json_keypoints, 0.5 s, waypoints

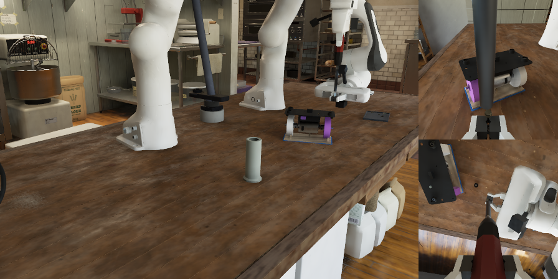R 442 173 321, 0 1 -100, -27 96 1, 27. L 441 183 119, 1 -99 -17, -100 -1 -1, 2. Camera 974 -1153 396, -62 72 -30, 76 65 0
{"right": {"points": [442.2, 172.0, 441.1, 448.3, 150.8, 320.8, 435.5, 196.0, 321.4]}, "left": {"points": [439.8, 301.7, 139.2, 429.9, 183.4, 118.7, 451.6, 183.6, 118.8]}}

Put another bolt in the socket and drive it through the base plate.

{"right": {"points": [441.7, 170.1, 428.7, 444.2, 161.8, 308.6, 438.3, 180.9, 308.8]}, "left": {"points": [439.8, 301.9, 139.3, 429.3, 183.6, 118.7, 452.1, 183.7, 118.9]}}
